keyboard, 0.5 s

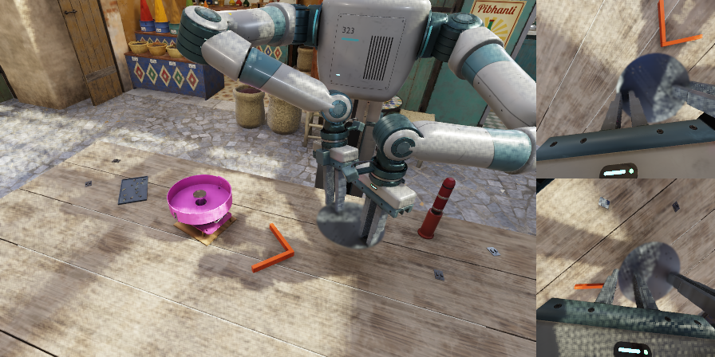R 188 525 608, 11 97 -23, 41 -26 -88, 33. L 244 518 487, 1 100 -1, -42 2 91, 17. Base. Camera 698, 1 59 81, 100 -2 0

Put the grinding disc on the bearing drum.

R> a1 x2 L> x9 B -2 -131 -0.1
